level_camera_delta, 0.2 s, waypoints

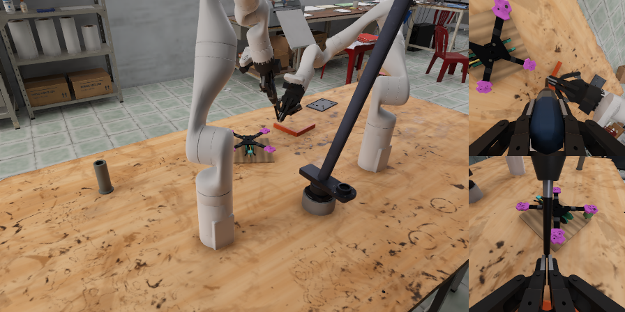R 194 583 1283, -49 64 -59, -77 -1 63, 2. L 135 437 1211, 27 91 32, 28 -39 88, 34. Camera 1433, 0 52 86, 100 0 0

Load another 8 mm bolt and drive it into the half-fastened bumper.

R500500500500500500515 L501500500500500500490
